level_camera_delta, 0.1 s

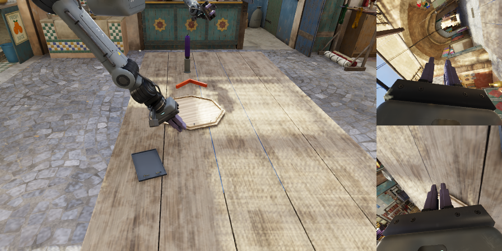R -23 507 787, 60 78 17, -80 60 5, 10. L 118 184 1422, 4 -21 -98, 60 79 -14, 27. Base. Camera 595, 0 54 84, 100 -1 0

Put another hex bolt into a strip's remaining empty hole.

R488501483490487493500 L500500500
